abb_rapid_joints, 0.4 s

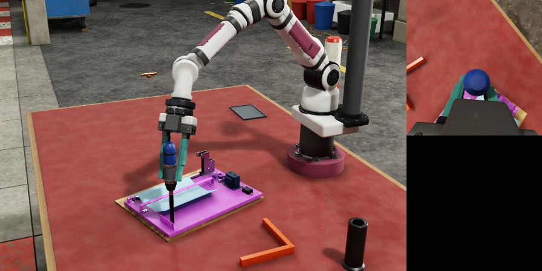R joints -14 38 86 16 43 -68, 514 201 920, 29 36 -89, 78 -62 0, 30. Camera 795 1218 1456, -31 -87 -38, -94 34 -2
MoveAbsJ [-14.3,38.2,85.8,16.5,42.7,-67.8], vmax, fine, tool0;
g_MoveTo 29.7;

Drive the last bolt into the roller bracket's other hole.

MoveAbsJ [-14.4,37.9,86.4,16.9,42.2,-67.9], vmax, fine, tool0;
g_MoveTo 0.0;
